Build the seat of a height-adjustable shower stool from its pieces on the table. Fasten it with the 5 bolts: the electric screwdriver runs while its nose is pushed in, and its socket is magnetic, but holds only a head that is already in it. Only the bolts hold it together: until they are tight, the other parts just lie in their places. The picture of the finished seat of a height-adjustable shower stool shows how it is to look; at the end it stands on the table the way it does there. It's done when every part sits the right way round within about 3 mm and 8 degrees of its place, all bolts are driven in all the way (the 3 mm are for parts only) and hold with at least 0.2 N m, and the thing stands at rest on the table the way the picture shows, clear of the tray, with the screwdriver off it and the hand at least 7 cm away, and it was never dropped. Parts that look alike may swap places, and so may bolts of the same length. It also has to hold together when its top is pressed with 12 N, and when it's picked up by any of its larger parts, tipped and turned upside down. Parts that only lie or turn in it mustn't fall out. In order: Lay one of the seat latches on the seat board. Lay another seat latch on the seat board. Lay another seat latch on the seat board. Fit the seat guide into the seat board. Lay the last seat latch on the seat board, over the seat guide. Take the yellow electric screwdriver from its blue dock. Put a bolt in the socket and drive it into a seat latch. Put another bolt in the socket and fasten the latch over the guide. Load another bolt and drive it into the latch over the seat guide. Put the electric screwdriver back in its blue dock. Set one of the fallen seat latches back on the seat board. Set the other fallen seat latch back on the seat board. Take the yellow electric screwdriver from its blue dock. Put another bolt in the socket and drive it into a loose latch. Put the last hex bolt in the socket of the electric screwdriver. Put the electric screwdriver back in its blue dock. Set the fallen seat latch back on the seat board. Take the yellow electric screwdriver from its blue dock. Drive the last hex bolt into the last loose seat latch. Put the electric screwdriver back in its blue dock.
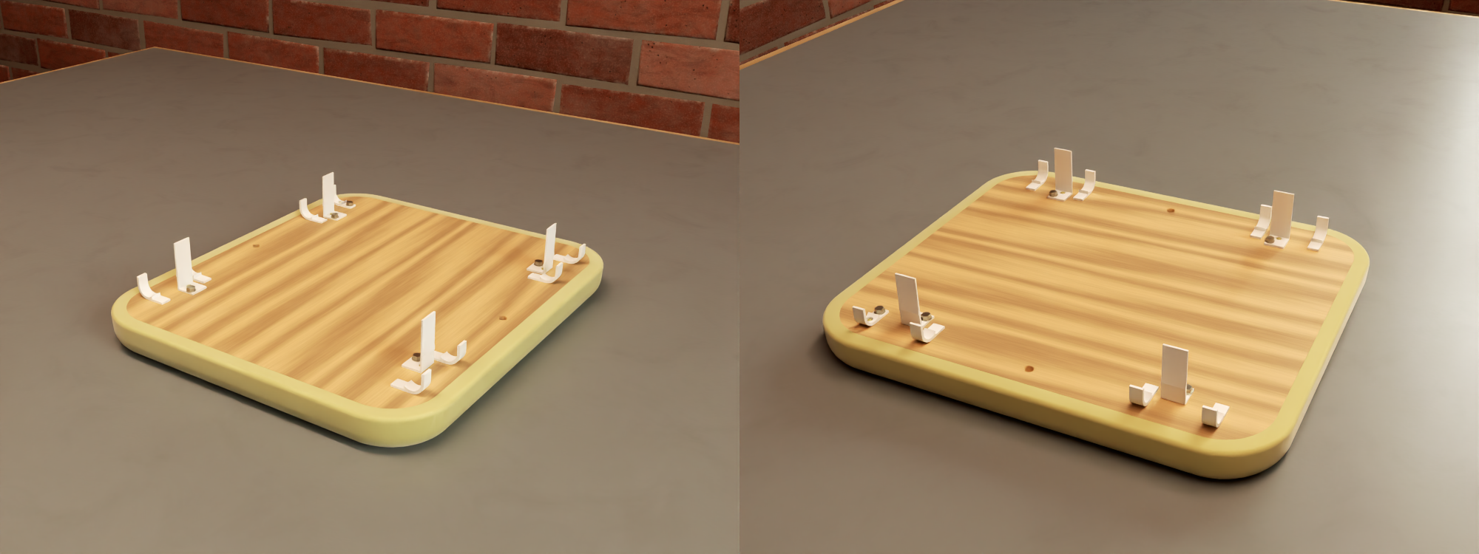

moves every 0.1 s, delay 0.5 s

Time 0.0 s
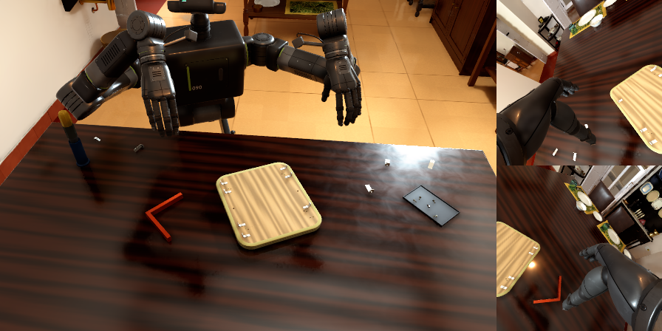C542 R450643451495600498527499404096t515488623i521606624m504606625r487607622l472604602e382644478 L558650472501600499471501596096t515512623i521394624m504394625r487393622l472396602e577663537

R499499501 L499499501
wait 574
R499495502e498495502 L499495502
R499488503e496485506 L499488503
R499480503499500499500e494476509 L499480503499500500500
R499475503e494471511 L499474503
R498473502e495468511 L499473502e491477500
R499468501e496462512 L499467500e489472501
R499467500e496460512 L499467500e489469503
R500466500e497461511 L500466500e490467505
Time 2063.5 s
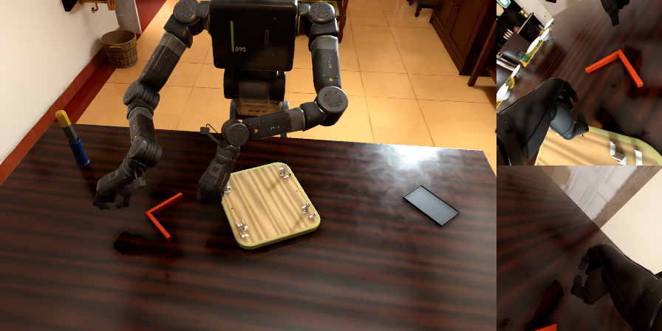C542 R398718438487599496403486478006t518532607i518562608m506543574r490540566l479539560e409676526 L472714447500600499558501581012t517473606i517433608m506457574r490460566l479461560e560663494

R493491511506484492500
R493490511505484492500
R493490512505484492500
R493491513505483492500
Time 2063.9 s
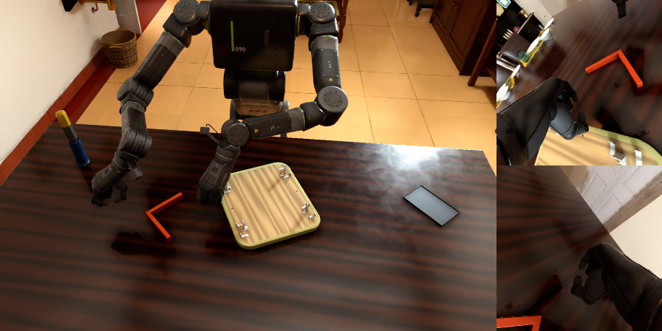C542 R396716442496600502408497461006t518532607i518562608m506543574r490540566l479539560e403675531 L472714447500600499558501581012t517473606i517433608m506457574r490460566l479461560e560663494

R493491513503483493500
R493491514502483493500
R493491514501483493500
R493492514500482493500
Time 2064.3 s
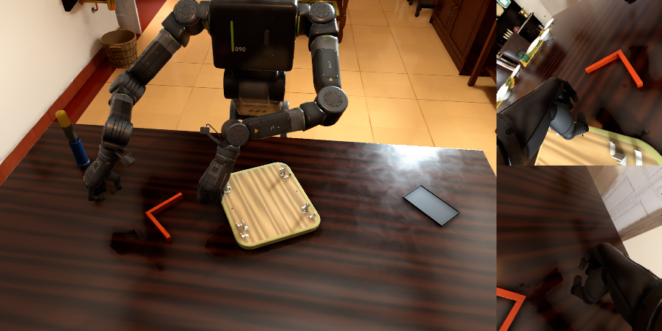C542 R393713447506599512420512441006t518532607i518562608m506543574r490540566l479539560e395672536 L472714447500600499558501581012t517473606i517433608m506457574r490460566l479461560e560663494

R493492514499482494500
R493492515498482494500
R494491515497483494500
R493491516496483495500
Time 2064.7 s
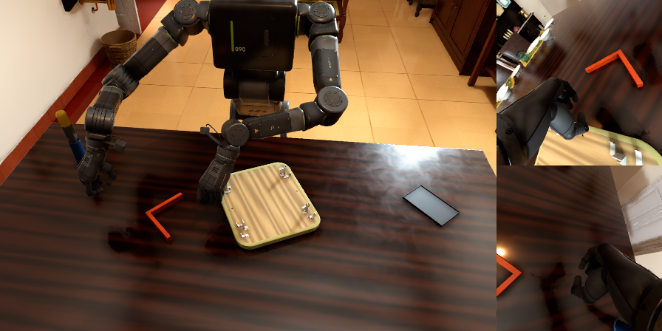C542 R390710453513597519439523424006t518532607i518562608m506543574r490540566l479539560e389670542 L472714447500600499558501581012t517473606i517433608m506457574r490460566l479461560e560663494

R493491516494483496500
R492492517493482496500
R492492518492483497500
R492492518491484498500
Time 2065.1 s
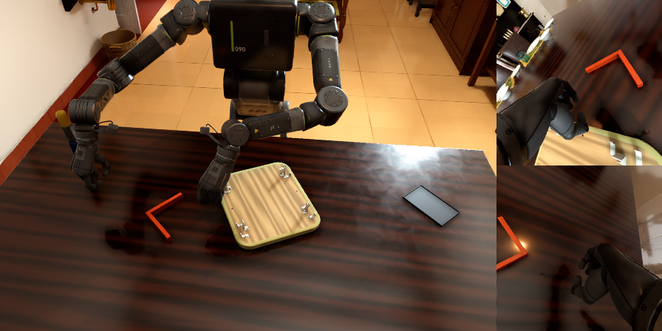C542 R387707460516596521463526411006t518532607i518562608m506543574r490540566l479539560e384667548 L472714447500600499558501581012t517473606i517433608m506457574r490460566l479461560e560663494

R493492518489484499500
R493493519488485500500
R492493520488486502500
R493492519488487503500
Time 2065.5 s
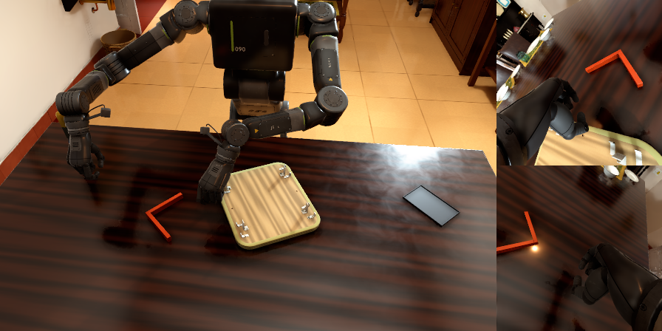C542 R384704466517597517489519403006t518532607i518562608m506543574r490540566l479539560e379665557 L472714447500600499558501581012t517473606i517433608m506457574r490460566l479461560e560663494

R493492519487488503500e494489531
R493493520486488504500
R493493520486489507500
R493494520486491508500
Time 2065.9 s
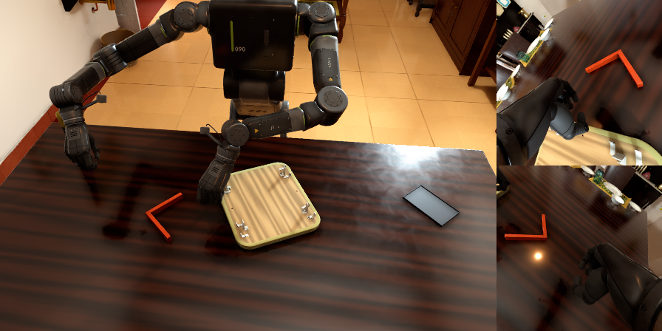C542 R380701474514599505511503401006t518532607i518562608m506543574r490540566l479539560e375663569 L472714447500600499558501581012t517473606i517433608m506457574r490460566l479461560e561663494

R493494520486492509500
R493495520486493510500
R493494519486494511500
R494494518487495511500
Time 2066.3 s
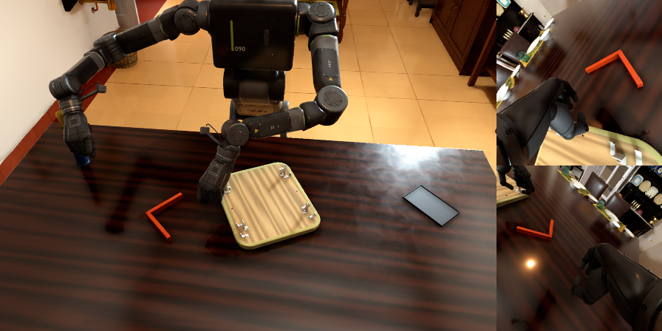C542 R376699481509599487530485406006t518532607i518562608m506543574r490540566l479539560e372658582 L472714447500600499558501581012t517473606i517433608m506457574r490460566l479461560e560663494

R494495518488495512500
R494497518488496514500
R494498518488497515500
R495497518489498515500
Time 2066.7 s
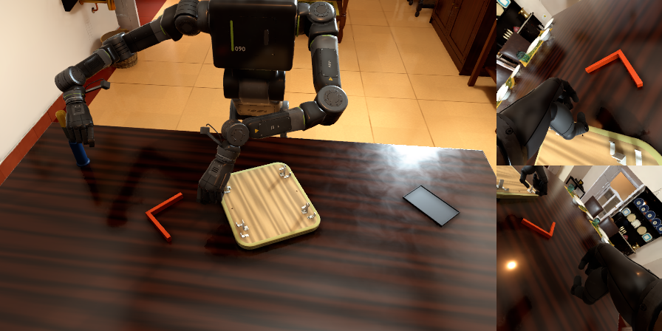C542 R372697488497594467543472414006t518532607i518562608m506543574r490540566l479539560e376664595 L472714447500600499558501581012t517473606i517433608m506457574r490460566l479461560e560663494

R495497517490498515500
R495499516491499516500
R496500515491500517500
R496499514491500517500
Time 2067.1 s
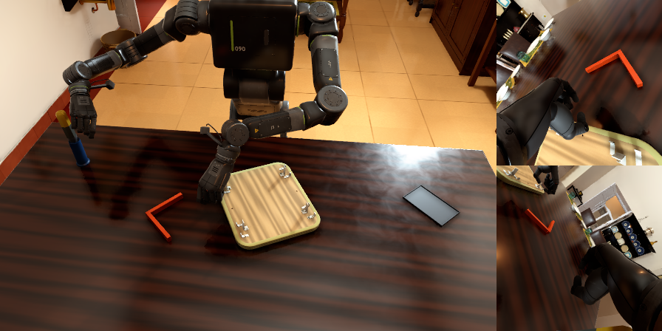C542 R368695495483585450554466423006t518532607i518562608m506543574r490540566l479539560e384673604 L472714447500600499558501581012t517473606i517433608m506457574r490460566l479461560e560663494

R496500514492500517500e521511515
R496500513493501517500
R496500514494501518500
R495500514494501518500
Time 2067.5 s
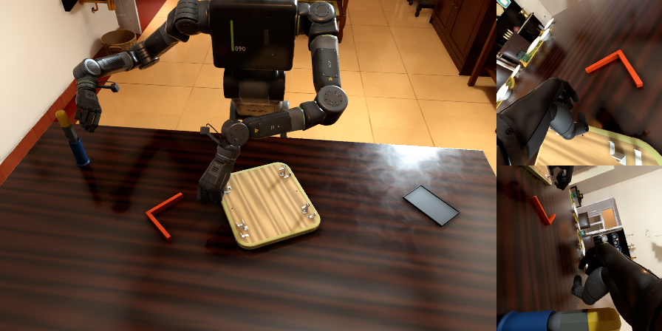C542 R365694502466571438564469429006t518532607i518562608m506543574r490540566l479539560e393680612 L472714447500600499558501581012t517473606i517433608m506457574r490460566l479461560e560663494

R495501514495501518500
R496501514495502518500
R496500513496502519500
R496500513496502519500
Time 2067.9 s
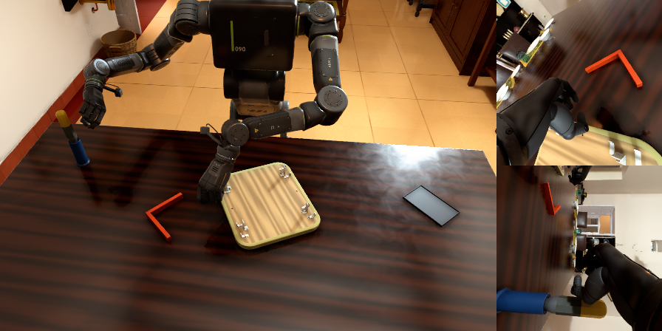C542 R362694507450553431570478432006t518532607i518562608m506543574r490540566l479539560e403685618 L472714447500600499558501581012t517473606i517433608m506457574r490460566l479461560e560664494

R495501513497502518500
R495502512497502518500
R496502509497502515500
R497501506498502510500
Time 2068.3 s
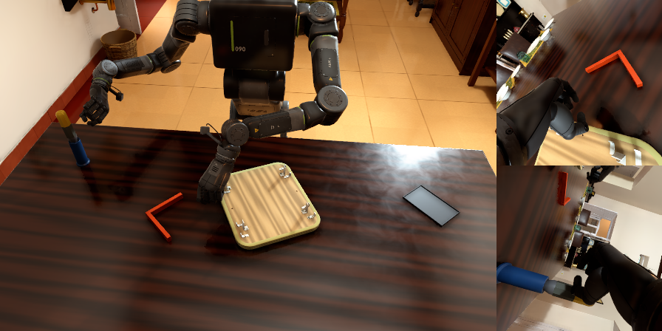C542 R359693513437532429573492432006t518532607i518562608m506543574r490540566l479539560e413690622 L472714447500600499558501581012t517473606i517433608m506457574r490460566l479461560e560663494

R498500503499501506500
R500499501
hold
hold
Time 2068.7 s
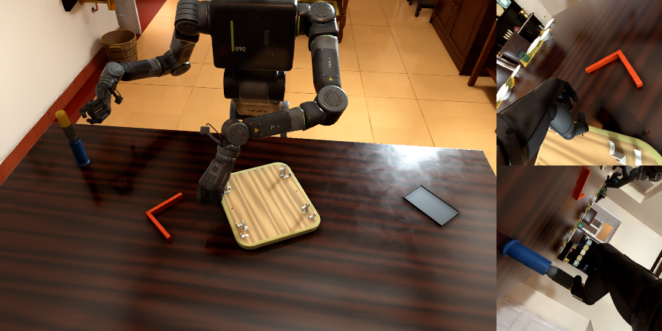C542 R356693519429511430571508430006t518532607i518562608m506543574r490540566l479539560e423694623 L472714447500600499558501581012t517473606i517433608m506457574r490460566l479461560e560663494

hold
hold
Rt500500501i499501502m500500501
Rt500494508i498510511m499501512r500499505l500499501
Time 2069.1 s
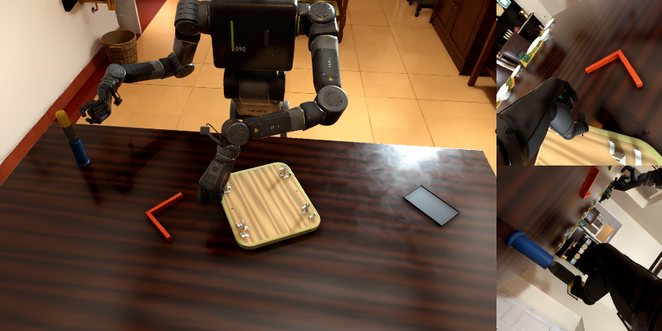C542 R355694520428505431569512429006t518532607i518562608m506543574r490540566l479539560e427696623 L472714447500600499558501581012t517473606i517433608m506457574r490460566l479461560e560664494

Rt501480517i497525517m498510532r499501525l501497513
Rt498464515i501535512m497538546r497526550l499509538
Rt500465507i502529503m498559536r498558548l494542546
Rt498477500i505516499m500550516r499557526l491562527
Rt498490498i504506499m501524501r500539504l495549504
Rt498497499m501509499r500517498l500522494
Rl500510495
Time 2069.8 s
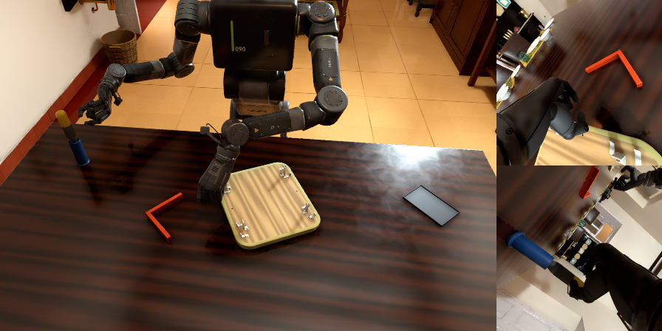C542 R355694520428505431569512429032t518518621i515582624m505548599r490539584l480536569e427696623 L472714447500600499558501581012t517473606i517433608m506457574r490460566l479461560e560663494

Rm500502500
hold
hold
hold
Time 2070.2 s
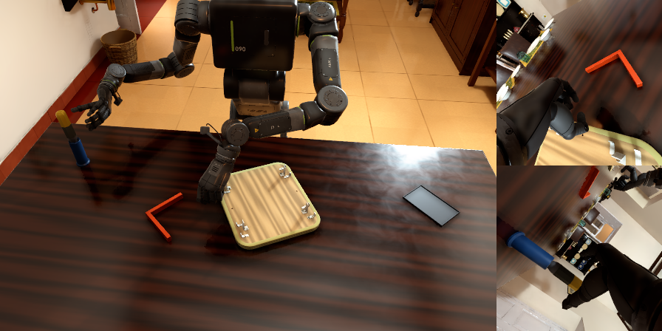C542 R355694520428505431569512429096t516488623i521605624m504603626r488602623l472597606e427696623 L472714447500600499558501581012t517473606i517433608m506457574r490460566l479461560e560663494

hold
hold
hold
hold
hold
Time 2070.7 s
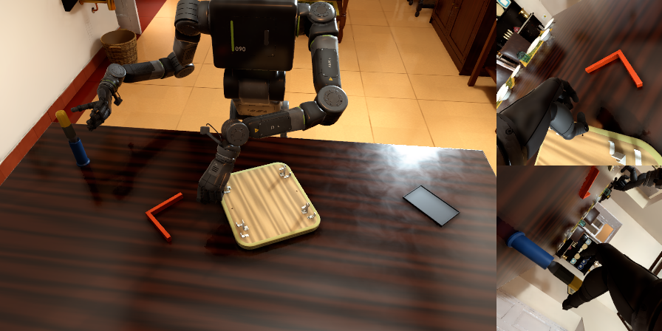C542 R355694520428505431569512429096t515488623i521605624m504606625r488606622l471604602e427696623 L472714447500600499558501581012t517473606i517433608m506457574r490460566l479461560e560663494

hold
hold
hold
hold
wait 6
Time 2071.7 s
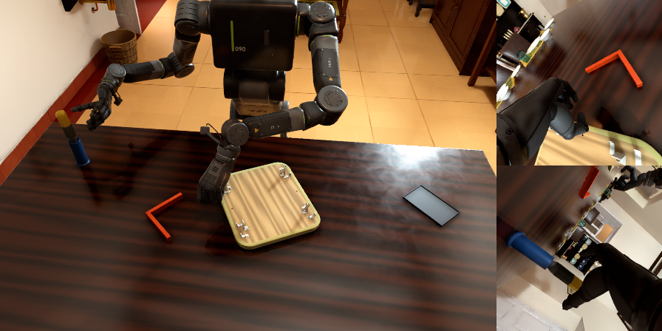C542 R355694520428505431569512429096t515488623i521605624m504606625r488606622l471604602e427696623 L472714447500600499558501581012t517473606i517433608m506457574r490460566l479461560e560663494

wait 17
R498499497t500502501i500498501m500497500r500497500l501498501
R490500490
R483502482t500504501i500496501m500497500r500497500l500498501
R479502477t500505501r500498500
R477502475t500514503i500494501m500495500
R476501475t500523504i500492502m500493501
R476501476t500520503i500493501m500494500
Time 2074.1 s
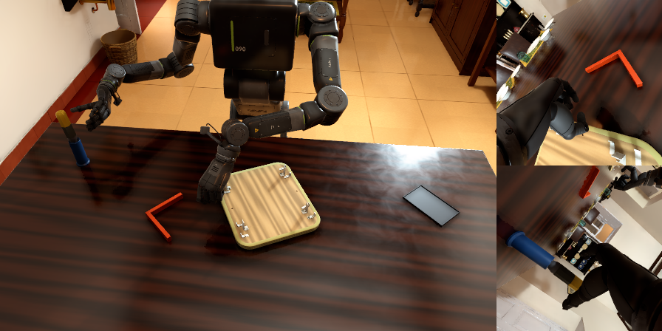C542 R354694519428505431569512429096t515489623i521604625m504604625r488605622l472603603e426696622 L472714447500600499558501581012t517473606i517433608m506457574r490460566l479461560e560663494

R479501479t500488498i500509498m500503500
R483501483
R488500487
R493500491i500503499
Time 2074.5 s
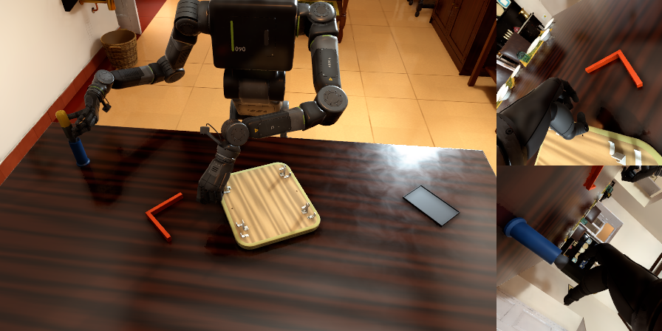C542 R345695510428505431569512429083t515499626i521594628m504600625r488602622l472601604e417697614 L472714447500600499558501581012t517473606i517433608m506457574r490460566l479461560e560663494

R497499495
hold
hold
hold
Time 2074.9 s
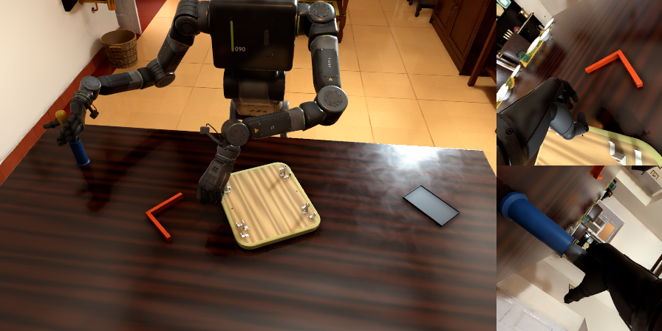C542 R336696501428505431569512429090t515496625i521600626m504601626r488602622l472601604e408696605 L472714447500600499558501581012t517473606i517433608m506457574r490460566l479461560e560664494

hold
hold
Rl500499500
Rt500499500i501504499m500501500r500494500l500499501
Rt500498500i502506499m501502500r500468496l501485505
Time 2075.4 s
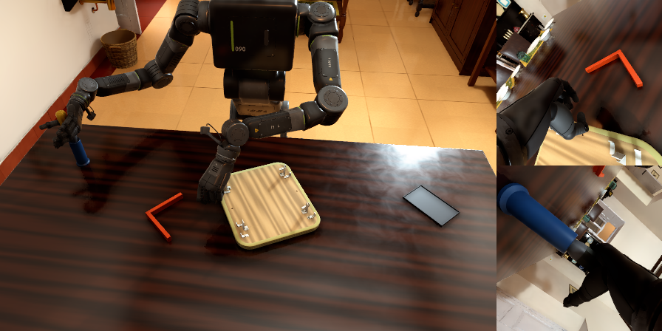C542 R334696500428505431569512429093t515492624i521599626m504601626r488602622l472601604e406696602 L472714447500600499558501581012t517473606i517433608m506457574r490460566l479461560e560664494

Rt500497499i503506498m502504499r501446475l505453499
Rt500497499m502504500r502450451l508440473
Ri501503499m501503500r503474452l505461454
Rl502488460
Rr500501489l500501483
Rr500503492l501502489
Rr500503491l501503487
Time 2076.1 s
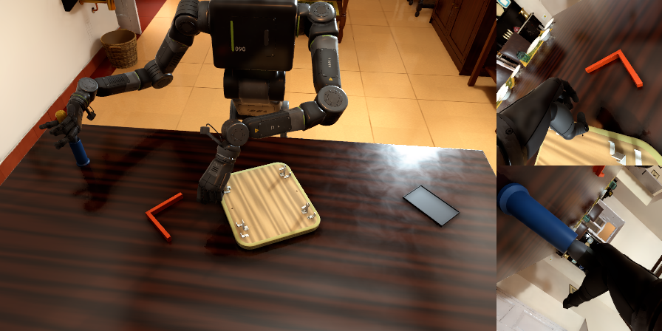C542 R334696500428505431569512429096t515490623i523603625m506604625r488554606l475564607e406696602 L472714447500600499558501581012t517473606i517433608m506457574r490460566l479461560e560664494

R500495500t500510502i500495501m500495500r500503492
R501490499i500490501m500489500r500503493l500502488
R501482499t500512501i500490500m500489500
R501476500t500511500i500494499m500489500e489490506
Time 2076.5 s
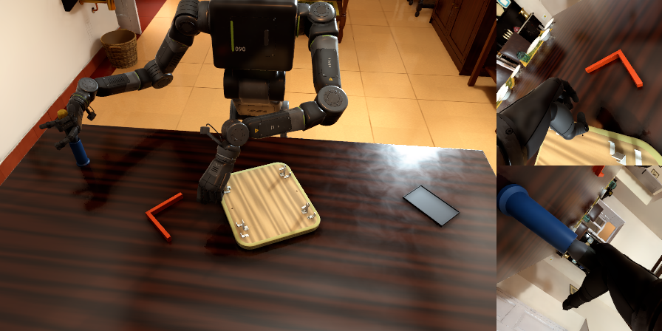C542 R334696500428506431569512429096t515488623i524604625m506606626r490537573l478537571e406696602 L472714447500600499558501581012t517473606i517433608m506457574r490460566l479461560e560664494

R501472500t500509500i500493499m500488500l501503489
R501469500t500510500i500490500m500488500
R501466500t500510500i500489500m500488500
R501467501t500509500i500489500m500488500
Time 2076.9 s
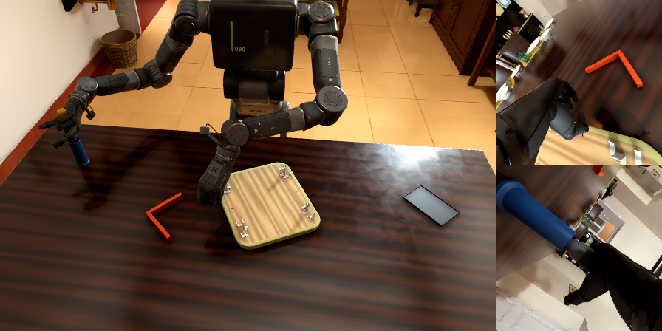C542 R334694499428505431569512429085t515497625i523595627m506598626r490537573l478536571e406696602 L472714447500600499558501581012t517473606i517433608m506457574r490460566l479461560e560664494

R502466500t500509500i500489500m500488500
R502465500t500509500i500488500m500489500
R502469500t500510500i500488500m500494500
R501475501t500510500i500493500m500494500
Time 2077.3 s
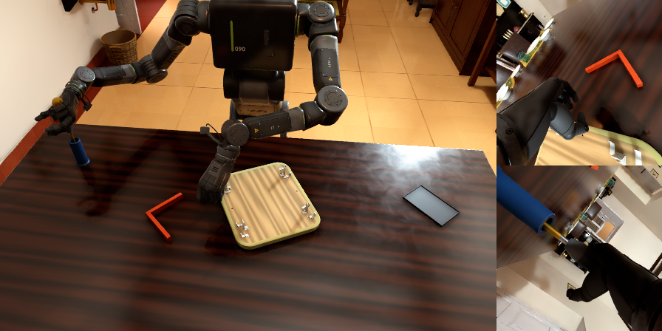C542 R334683499428504431569512429059t515510625i523584626m506583626r490537573l478536571e401692604 L472714447500600499558501581012t517473606i517433608m506457574r490460566l479461560e560663494

R501482500t500505500i500496500m500496500
Rt500503499i500497499m500498499
Rt501511497i500494498m500494498
Rt500502500i501500500m500499500l500503488
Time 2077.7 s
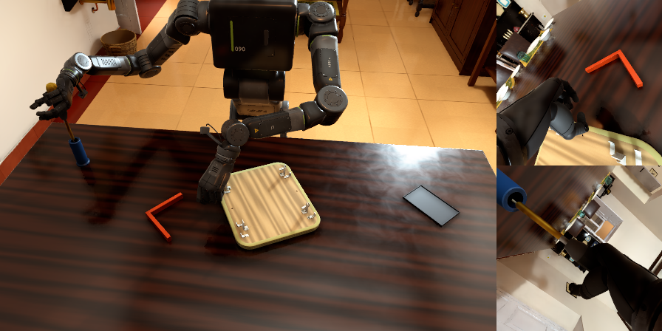C542 R334669499428504431569512429033t515521625i523570626m506569626r490537573l478536571e396686606 L472714447500600499558501581012t517473606i517433608m506457574r490460566l479461560e561663494

Rt500502501i500499501m500497501
Rt500504499i499498500m500498500l501503489
Rt502520493i498489497m499490496
Rt500499500i500499500m500499500l500503488
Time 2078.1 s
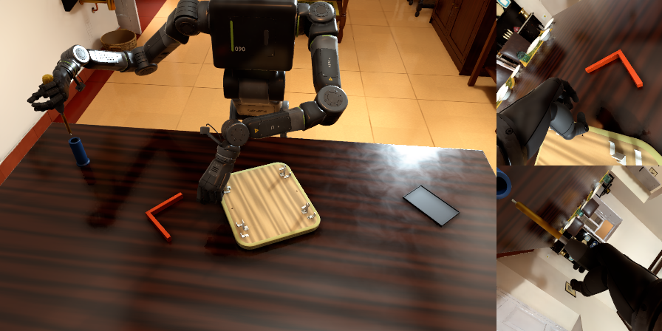C542 R334664499428504431569512429019t515529624i523563625m506564625r490537573l478536571e393683606 L472714447500600499558501581012t517473606i517433608m506457574r490460566l479461560e561663494

Rt499494502i501502501l500503489
Rt500499501i501500500m500500501l501503489
Rt502517494i499491497m500492496
Rt504529487i497485494m499486493
